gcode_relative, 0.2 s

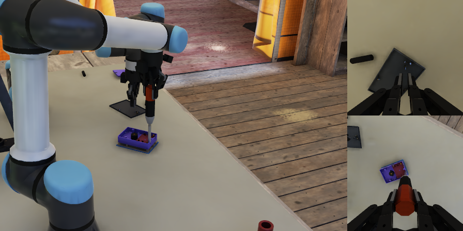R 429 -42 238, 0 1 -100, 39 -92 -1, 32. L 476 263 55, -3 1 -100, -58 -81 1, 10. Camera -117 -1371 876, 39 80 -45, 91 -41 4

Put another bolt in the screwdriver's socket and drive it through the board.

T1 G91 G1 X0.0 Y0.0 Z0.0 A0.0 B0.0 C0.0 S22.7
